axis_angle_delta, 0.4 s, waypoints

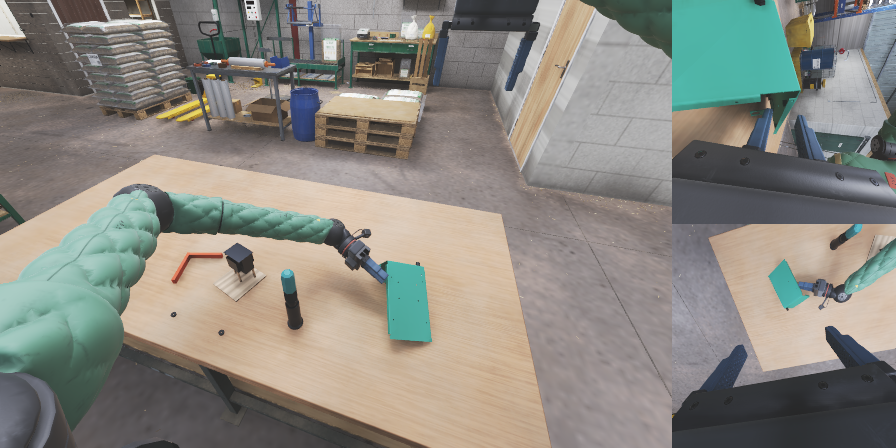R 740 -31 651, 0 0 -100, 0 100 0, 110. L 707 70 119, -37 -88 -31, -40 -15 91, 32. Base. Camera 148 30 764, 74 24 -63, 31 -95 0

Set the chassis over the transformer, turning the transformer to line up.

right position: 0.0 0.0 0.0
left position: -1.2 -2.5 -0.9; rotation: 0.68 0.24 0.69 0.2
base: 0.0 0.0 0.0
